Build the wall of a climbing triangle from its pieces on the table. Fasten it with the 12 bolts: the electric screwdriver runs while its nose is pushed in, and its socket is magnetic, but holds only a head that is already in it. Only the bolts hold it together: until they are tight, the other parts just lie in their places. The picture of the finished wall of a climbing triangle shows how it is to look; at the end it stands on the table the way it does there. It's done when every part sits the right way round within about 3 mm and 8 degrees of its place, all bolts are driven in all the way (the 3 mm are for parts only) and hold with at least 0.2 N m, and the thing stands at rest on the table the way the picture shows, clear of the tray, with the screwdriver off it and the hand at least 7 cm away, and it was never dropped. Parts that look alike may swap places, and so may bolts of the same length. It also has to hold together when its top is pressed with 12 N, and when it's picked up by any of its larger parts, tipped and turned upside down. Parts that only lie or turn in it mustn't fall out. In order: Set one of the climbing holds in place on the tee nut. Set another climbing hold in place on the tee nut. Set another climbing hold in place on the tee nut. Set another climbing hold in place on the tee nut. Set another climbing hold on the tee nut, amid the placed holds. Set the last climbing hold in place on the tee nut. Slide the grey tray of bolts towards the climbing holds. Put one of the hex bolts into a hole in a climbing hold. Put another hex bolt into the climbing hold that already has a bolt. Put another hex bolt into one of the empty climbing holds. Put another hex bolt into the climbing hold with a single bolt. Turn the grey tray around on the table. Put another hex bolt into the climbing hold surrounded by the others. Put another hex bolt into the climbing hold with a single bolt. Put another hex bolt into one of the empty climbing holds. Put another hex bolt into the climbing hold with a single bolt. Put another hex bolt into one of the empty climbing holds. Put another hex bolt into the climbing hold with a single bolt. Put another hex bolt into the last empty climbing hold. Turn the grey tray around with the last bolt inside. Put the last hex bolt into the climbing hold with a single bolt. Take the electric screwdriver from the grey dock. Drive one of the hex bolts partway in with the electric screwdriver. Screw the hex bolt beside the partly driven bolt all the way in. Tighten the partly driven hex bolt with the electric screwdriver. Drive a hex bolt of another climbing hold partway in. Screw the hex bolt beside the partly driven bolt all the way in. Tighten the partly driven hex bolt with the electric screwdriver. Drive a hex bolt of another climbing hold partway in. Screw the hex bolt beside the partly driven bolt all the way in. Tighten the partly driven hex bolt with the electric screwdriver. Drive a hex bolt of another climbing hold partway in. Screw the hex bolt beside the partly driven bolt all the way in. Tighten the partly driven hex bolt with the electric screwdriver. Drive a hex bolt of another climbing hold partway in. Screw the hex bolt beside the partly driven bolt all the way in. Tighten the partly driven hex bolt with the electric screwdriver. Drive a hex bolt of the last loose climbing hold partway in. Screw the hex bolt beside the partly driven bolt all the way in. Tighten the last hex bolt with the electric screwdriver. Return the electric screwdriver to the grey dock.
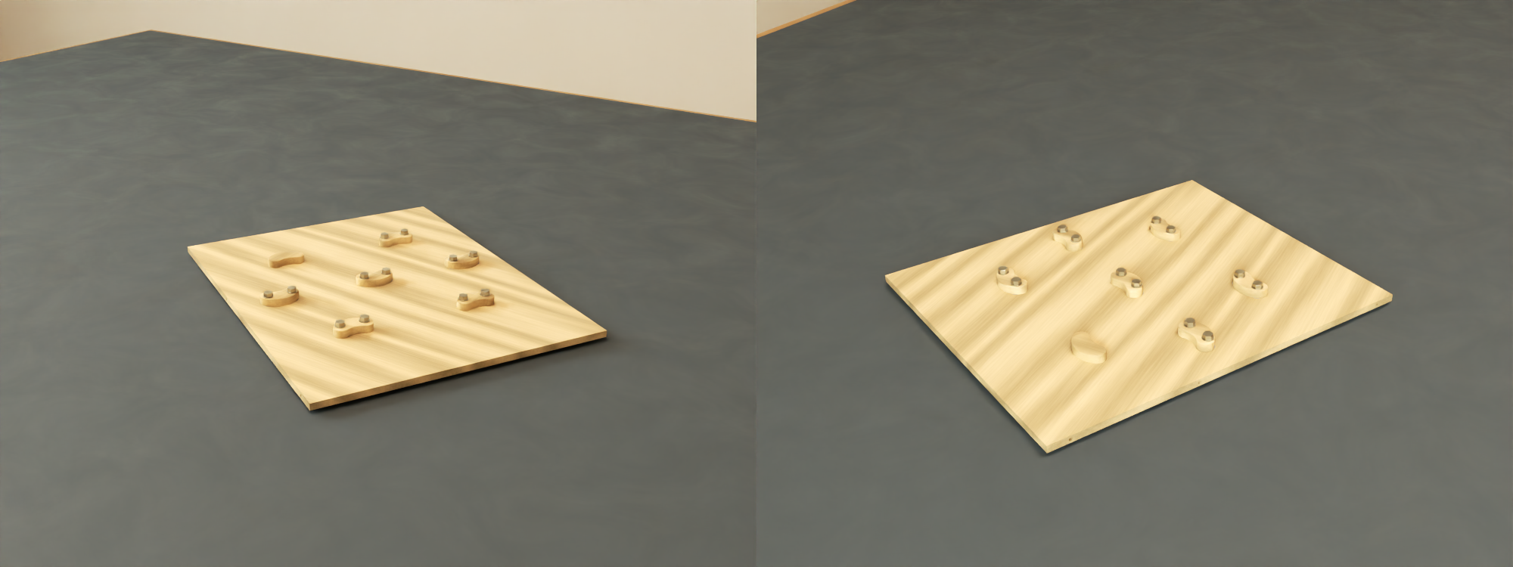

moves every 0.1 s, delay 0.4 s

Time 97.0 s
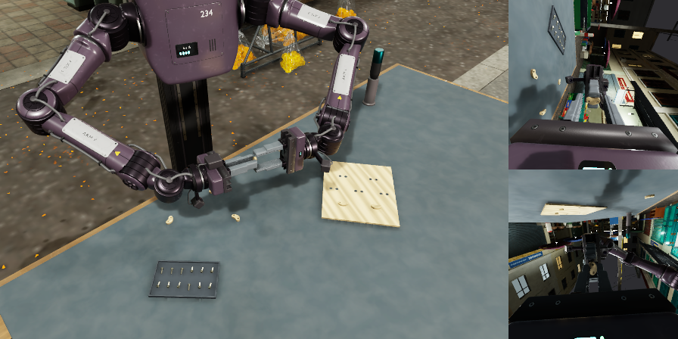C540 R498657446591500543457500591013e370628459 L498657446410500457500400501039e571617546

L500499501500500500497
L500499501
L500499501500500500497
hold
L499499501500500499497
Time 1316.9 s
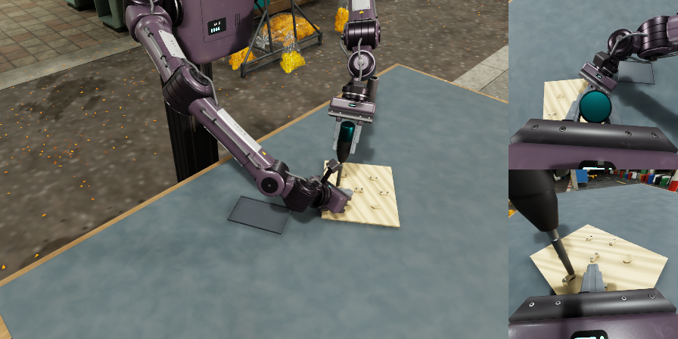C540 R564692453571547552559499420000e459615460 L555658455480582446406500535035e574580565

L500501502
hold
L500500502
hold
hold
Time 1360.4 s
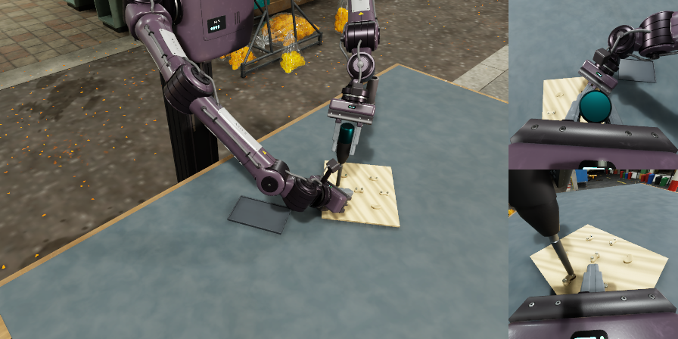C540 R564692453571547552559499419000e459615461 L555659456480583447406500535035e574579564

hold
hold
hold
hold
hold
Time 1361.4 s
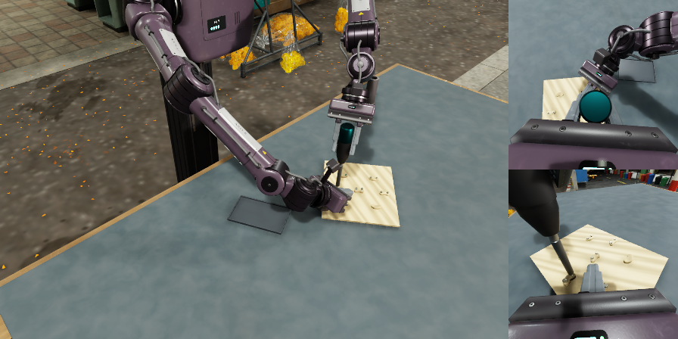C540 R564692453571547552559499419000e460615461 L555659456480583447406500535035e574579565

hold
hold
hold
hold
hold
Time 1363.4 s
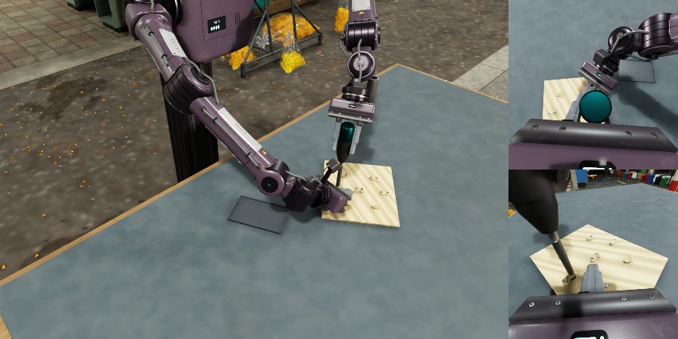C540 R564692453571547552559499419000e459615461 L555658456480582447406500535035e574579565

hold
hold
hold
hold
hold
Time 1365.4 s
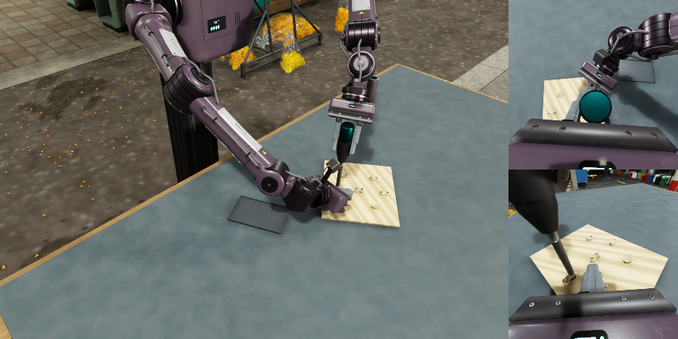C540 R564692453571547552559499419000e459615461 L555658456480582447406500535035e574579565

hold
hold
hold
hold
L499499500
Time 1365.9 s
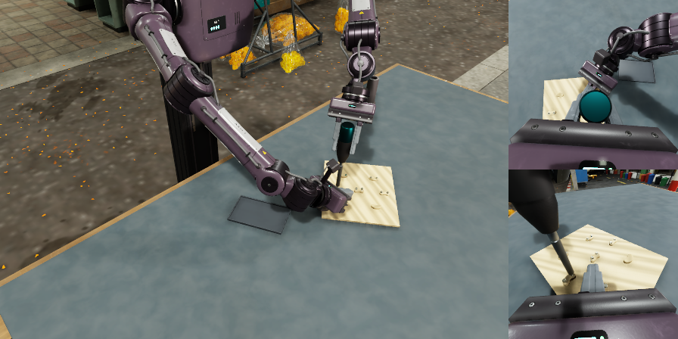C540 R564692453571547552559499419000e459615461 L555658456480582447406500535035e574579565

L499497500
L499494500
L500493501
L500494502
L500495502
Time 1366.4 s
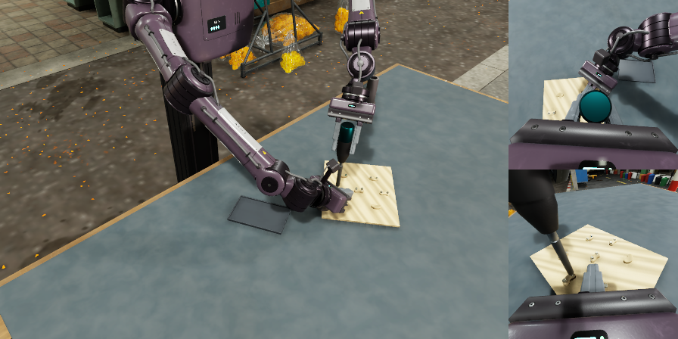C540 R564692453571547552559499420000e459615461 L555658456480582447406500535035e574579565

hold
hold
hold
hold
hold
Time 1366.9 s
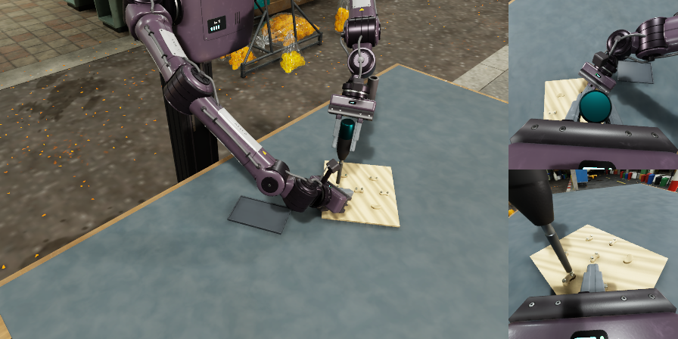C540 R564692453571547552559499419000e459615461 L555656456480582446406500535035e575578566

hold
hold
L500499501
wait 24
L499499500
L497500497
L495501495
L495500495
L496501496
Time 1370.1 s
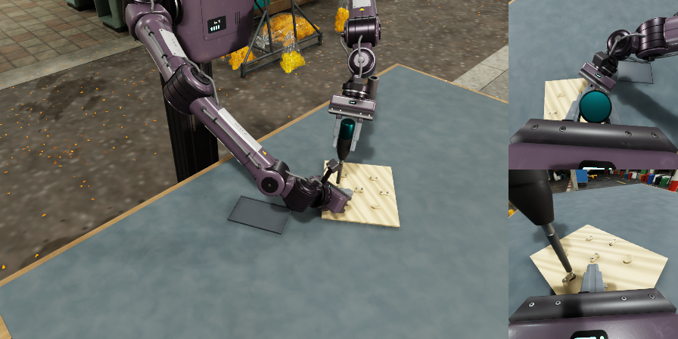C540 R564692453571547552559499419000e459615461 L555656456480582446406500535035e575578566

L498503498
L500504500
L500503501
L500502501
L501501502
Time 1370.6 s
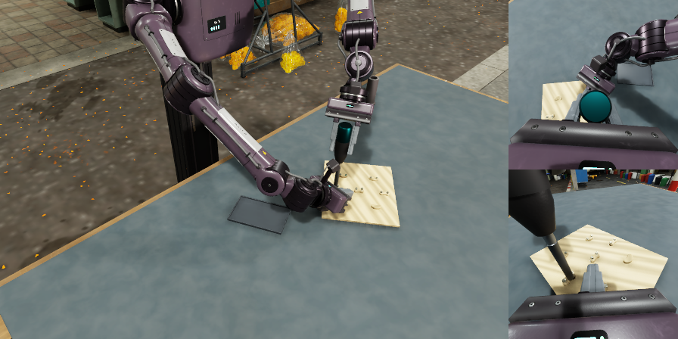C540 R564692453571547552559499420000e459615461 L553657453480582447406500535035e573579563

L501499503
L501499504
L501498503
hold
L500498501
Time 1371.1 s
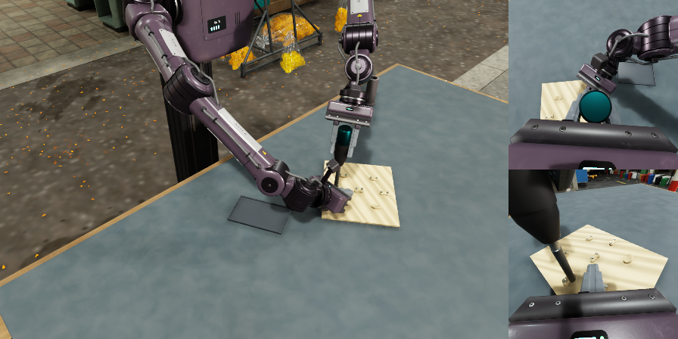C540 R564692453571547552559499420000e459615461 L553659453480582446406500535035e573580563

L500496500
L500494501
L501493503
L502494506
L503494506
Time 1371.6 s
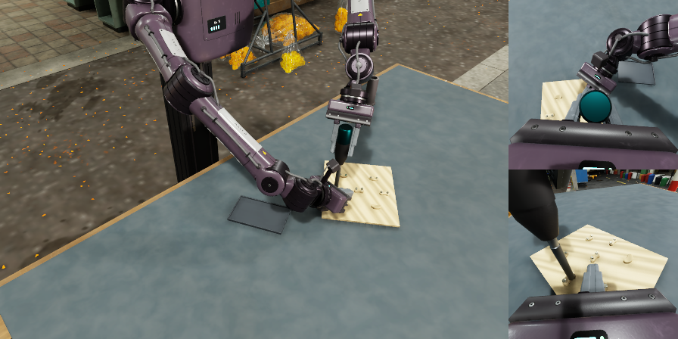C540 R564692453571547552559499420000e459615461 L554659454480582446406500535035e574580564

L504495504
L502497502
hold
hold
hold
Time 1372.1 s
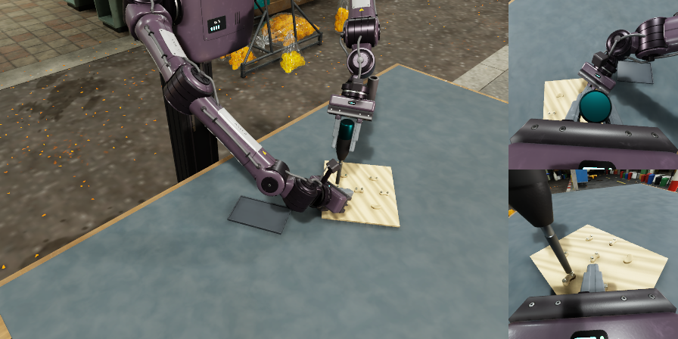C540 R564692453571547552559499419000e459615461 L555656456480582446406500535035e575578566

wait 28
L501499501
L503501502
L505502503
L506501503
L505501502
L502504502
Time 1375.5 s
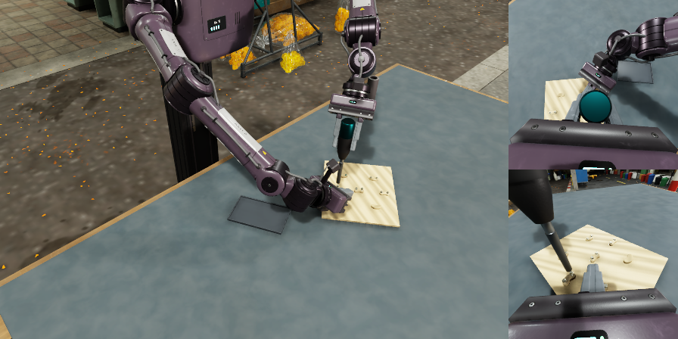C540 R564692453571547552559499420000e459615461 L555656456480582446406500535035e575578567

L500504501
L500502501
L499501501
L498500500
L497498499
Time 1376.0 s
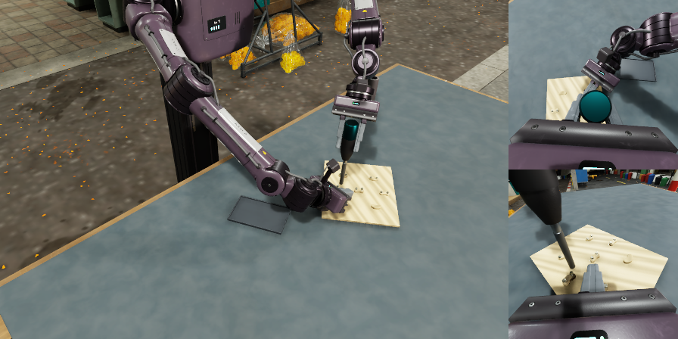C540 R564692453571547552559499420000e459615461 L558658457480582446406500535035e575579567

hold
L498498500
hold
L499497501
L501495502
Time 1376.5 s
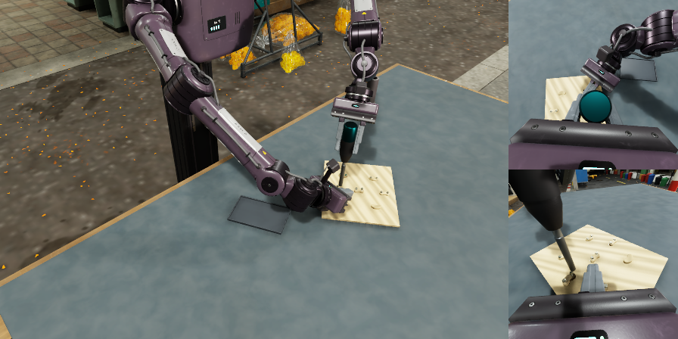C540 R564692453571547552559499420000e459615461 L557659457480582446406500535035e575580567

L500493502
L498493500
L496494498
L495495498
L496496499
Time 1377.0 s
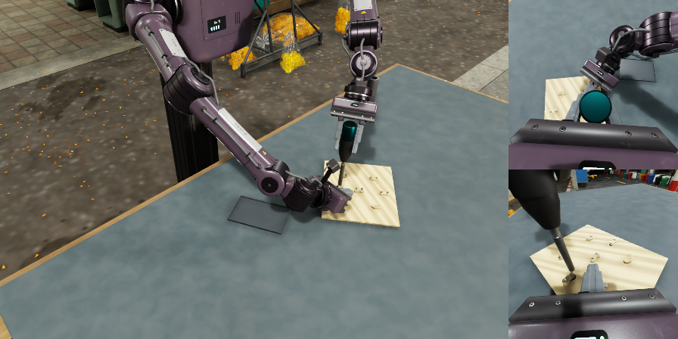C540 R564692453571547552559499420000e459615461 L557658457480582446406500535035e575579567

hold
hold
L499499501
hold
hold
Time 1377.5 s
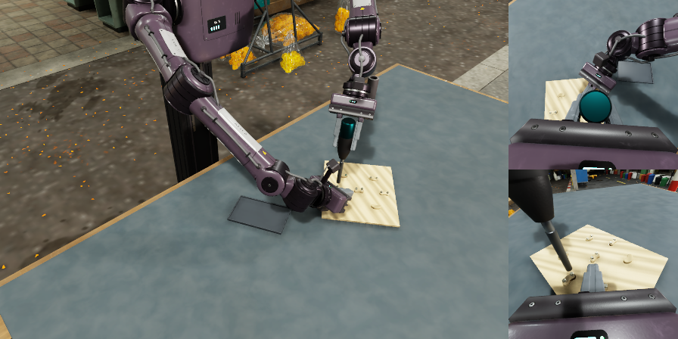C540 R564692453571547552559499420000e459615461 L555656456480582446406500535035e575578566

hold
hold
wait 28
L500501499
L500504498
L500504499
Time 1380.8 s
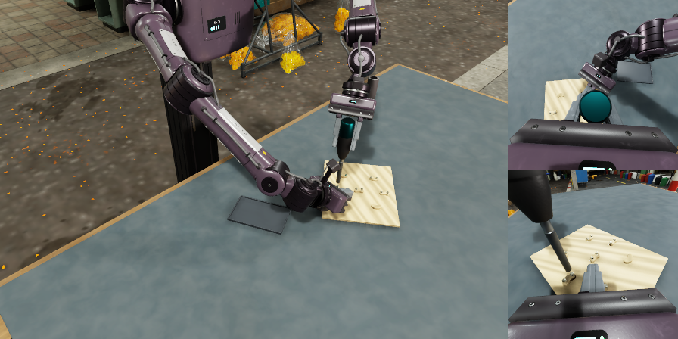C540 R564692453571547552559499420000e459615461 L555656456480582446406500535035e575578566

L500502501
L500501501
L500501501
L500501501
hold
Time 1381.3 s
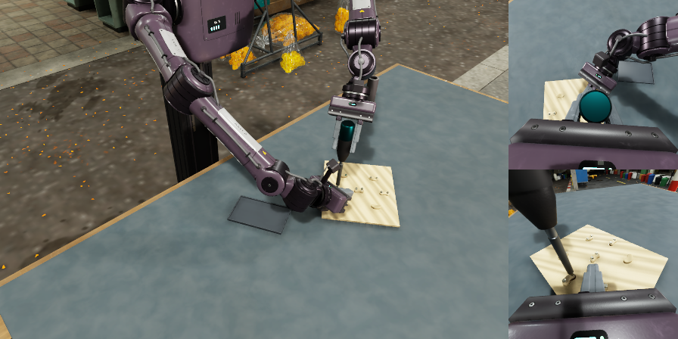C540 R564692453571547552559499420000e459615461 L555657455480582447406500535035e574579565

L500500501
L499500502
hold
hold
hold
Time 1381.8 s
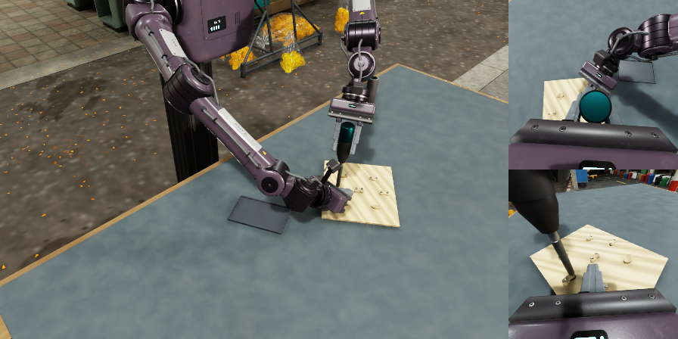C540 R564692453571547552559499420000e459615461 L555658455480582446406500535035e574580565

L500500501
hold
L500500500
hold
L500500501
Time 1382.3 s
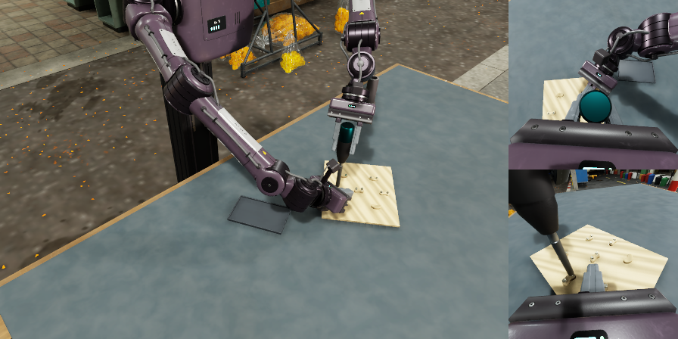C540 R564692453571547552559499420000e459615461 L555659456480582446406500535035e575580566

hold
hold
hold
hold
hold
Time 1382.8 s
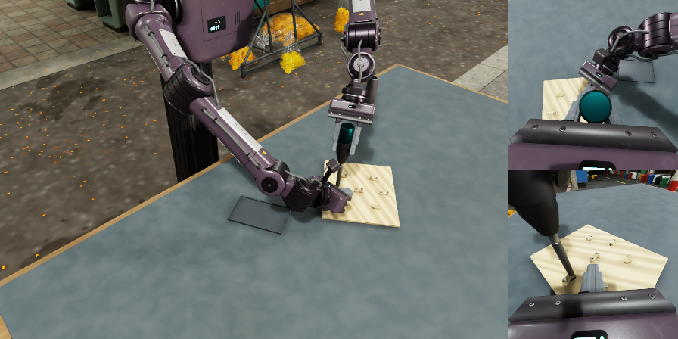C540 R564692453571547552559499419000e459615461 L555659456480582446406500535035e574580565

hold
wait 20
L500501500
L500503500
L500505500
L500505501
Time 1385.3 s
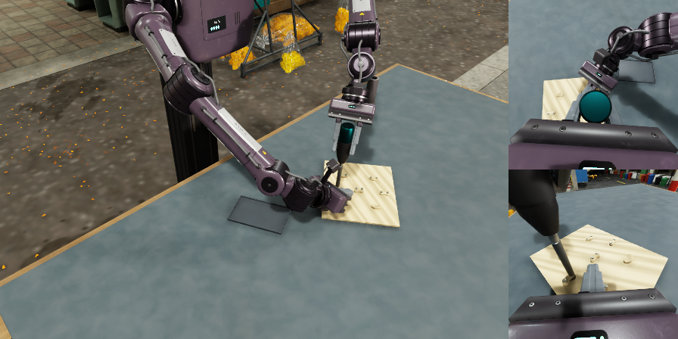C540 R564692453571547552559499419000e459615461 L555659456480582446406500535035e575580566

L500505501
hold
L500504500
hold
hold
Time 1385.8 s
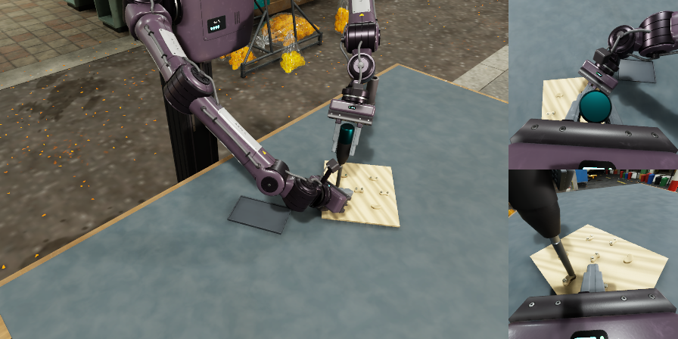C540 R564692453571547552559499419000e459615461 L555660456480582446406500535035e574580565

hold
hold
L500503501
hold
hold
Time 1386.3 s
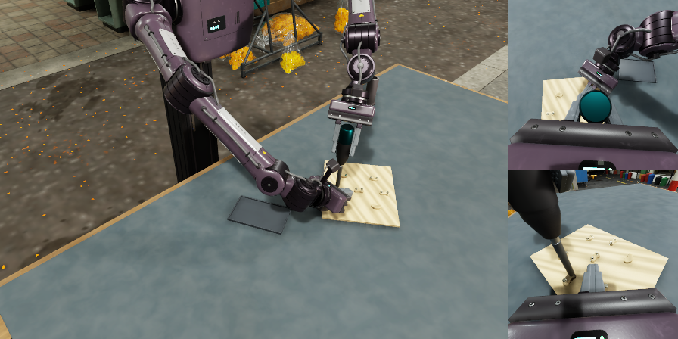C540 R564692453571547552559499419000e460615461 L555660456480582447406500535035e574581565

hold
L499504501
hold
hold
hold
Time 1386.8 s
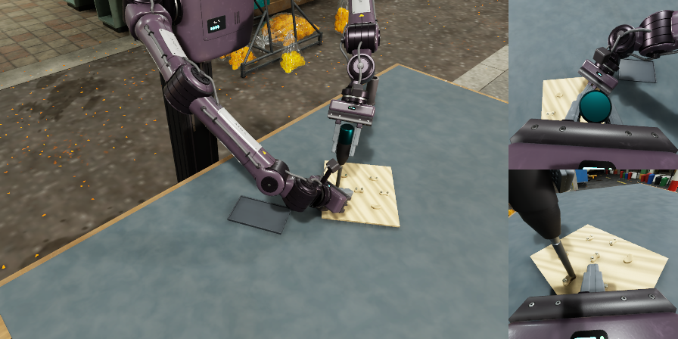C540 R564692453571547552559499419000e459615461 L555660456480582446406500535035e574581565

hold
hold
hold
L499504501
hold
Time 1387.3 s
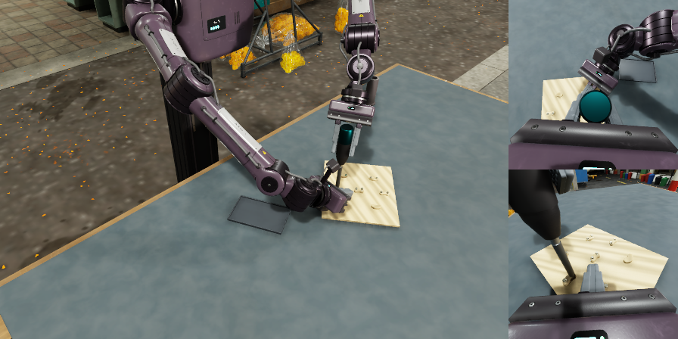C540 R564692453571547552559499419000e459615461 L555660456480582446406500535035e575581565

hold
hold
hold
L500503500
hold
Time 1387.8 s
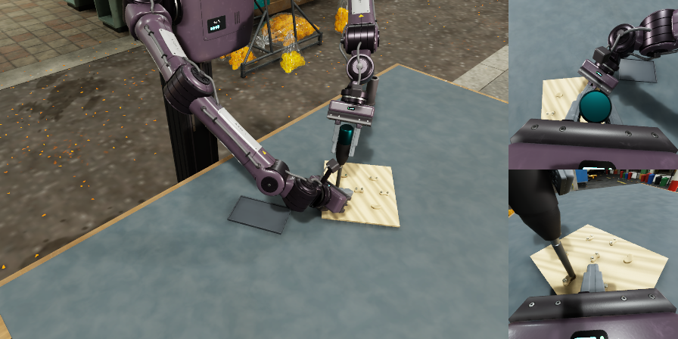C540 R564692453571547552559499419000e459615461 L555660456480582446406500535035e575581565

L500504501
hold
hold
L499503500
hold
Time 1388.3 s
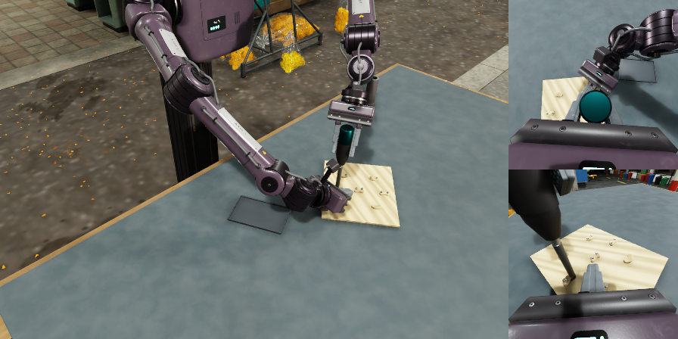C540 R564692453571547552559499419000e459615461 L555660456480582446406500535035e574581565

hold
L500503501
hold
L500503502
hold
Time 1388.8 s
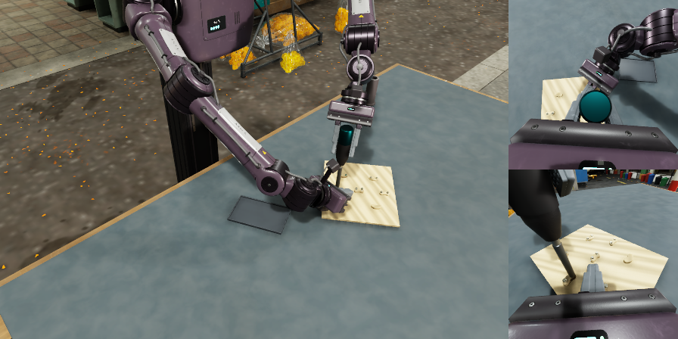C540 R564692453571547552559499419000e459615461 L555661456480582446406500535035e574581565

L499504501
hold
hold
hold
L500504501
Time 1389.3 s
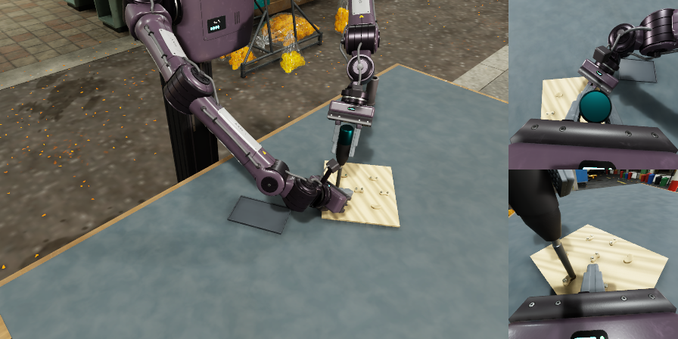C540 R564692453571547552559499419000e459615461 L555661456480582446406500535035e575581566

hold
L500504500
L500505500
hold
L500502501
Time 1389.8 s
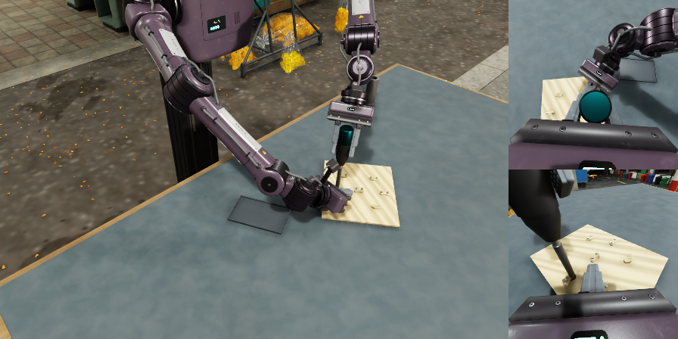C540 R564692453571547552559499419000e459615461 L555661456480582446406500535035e575581565

L500498501
L500498501
hold
hold
hold
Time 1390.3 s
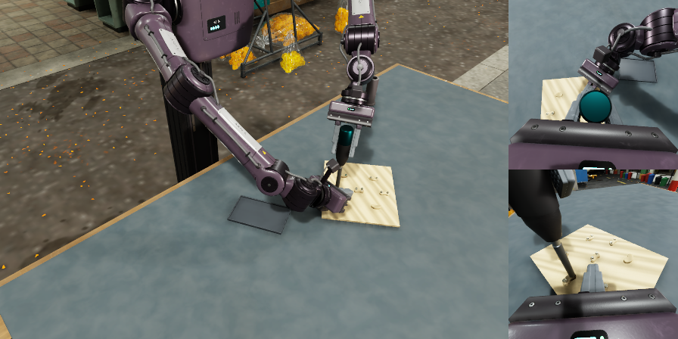C540 R564692453571547552559499419000e460615461 L555661456480582446406500535035e575581565

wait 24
L500500501
L500497500
L500494500
L500491500
L499488501
L495492502
L492497502
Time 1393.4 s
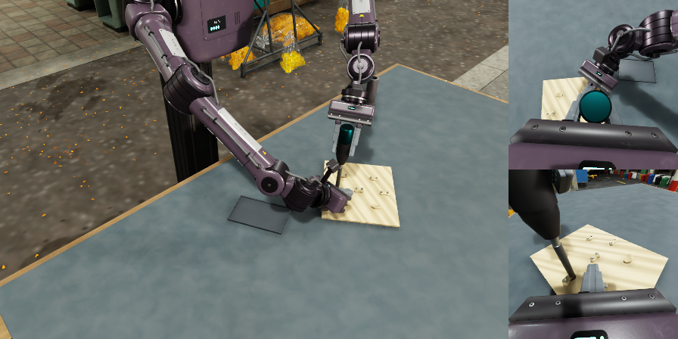C540 R564692453571547552559499420000e459615461 L555660456480582446406500535035e575581566

L491499502
L491499502
L494499502
L498500501
hold
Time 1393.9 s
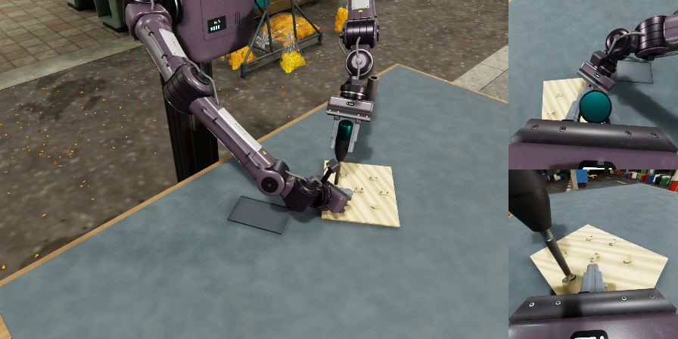C540 R564692453571547552559499419000e459615461 L553657456480582446406500535035e575579566

L500501501
L500501501
L500501501
L500501501
L499502501
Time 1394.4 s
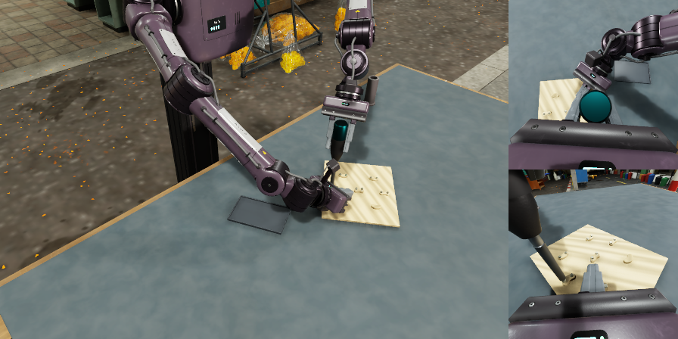C540 R564692453571547552559499420000e459615461 L551657456480582446406500535035e575579566

L499502500
L500501500
L500502501
L500504501
L500506501
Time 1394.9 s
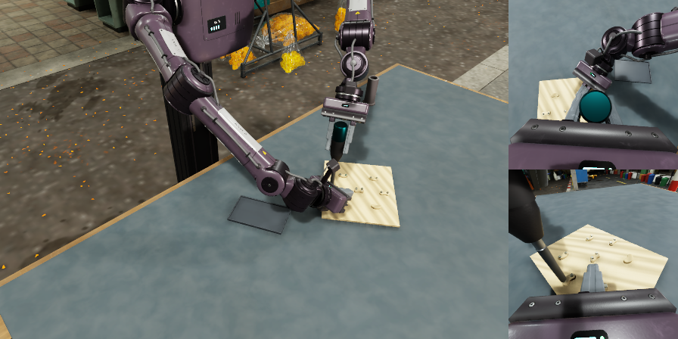C540 R564692453571547552559499420000e459615461 L551659457480582446406500535035e575580566

L500507501
hold
hold
L500504501
hold
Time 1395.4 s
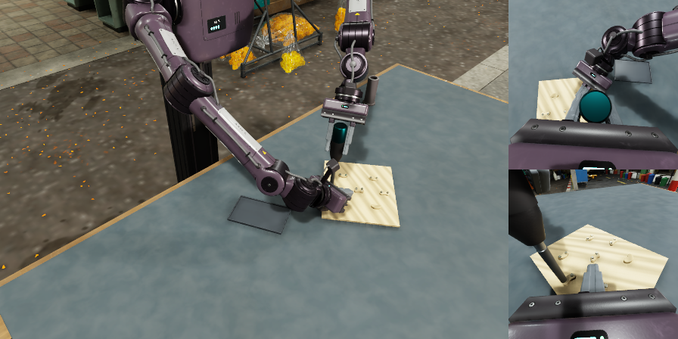C540 R564692453571547552559499419000e459615461 L551659456480582446406500535035e575580565

hold
L500504501
hold
hold
L500505501
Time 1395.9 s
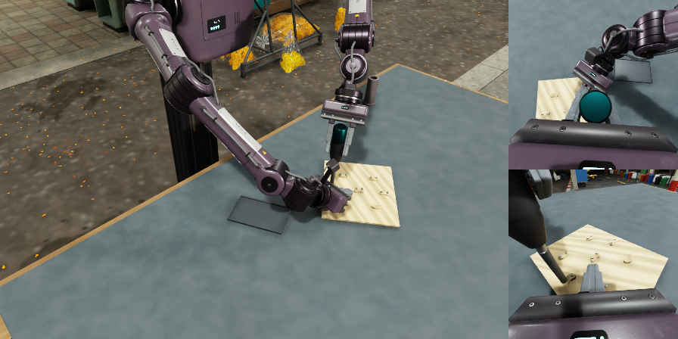C540 R564692453571547552559499419000e459615461 L551660456480582446406500535035e575581565

hold
hold
hold
hold
L499504501
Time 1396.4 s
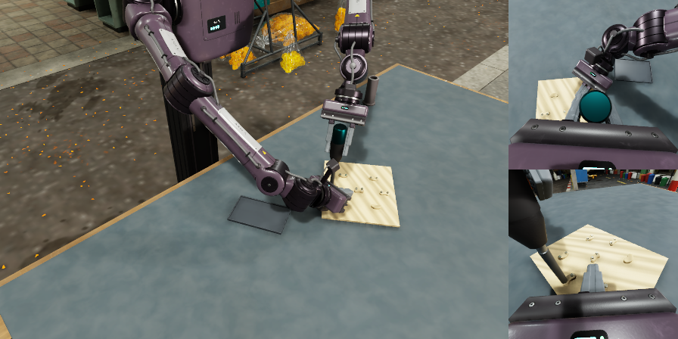C540 R564692453571547552559499419000e459615461 L551660456480582446406500535035e575581565

hold
L500504501
hold
hold
L500505501
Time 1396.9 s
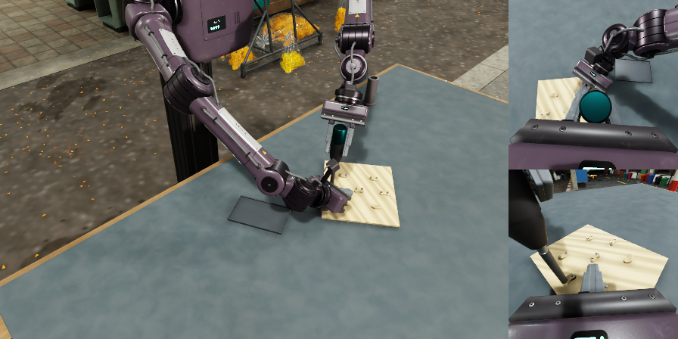C540 R564692453571547552559499419000e459615461 L551660456480582446406500535035e574581565

hold
hold
hold
hold
hold
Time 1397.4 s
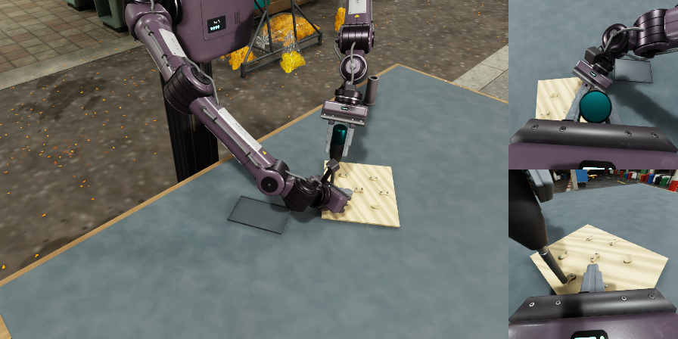C540 R564692453571547552559499419000e459615461 L551661456480582446406500535035e574581565

hold
hold
hold
hold
L499505500
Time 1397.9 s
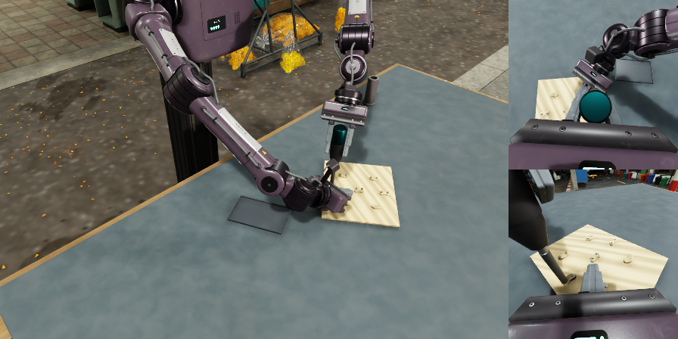C540 R564692453571547552559499419000e460615461 L551661456480582446406500534035e575581565

hold
L500501500
L500497500
L500498500
hold
hold
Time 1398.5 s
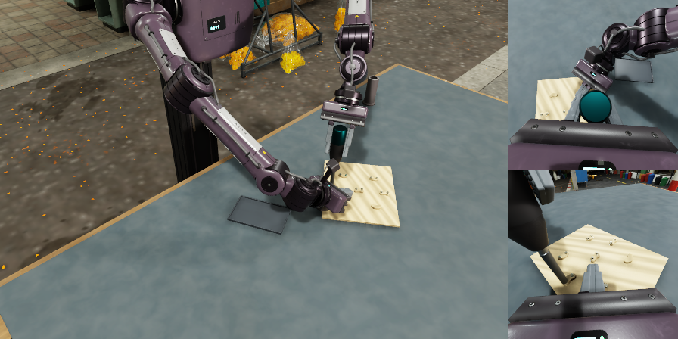C540 R564692453571547552559499419000e460615461 L551661456480582447406500535035e574581565

hold
hold
hold
hold
hold
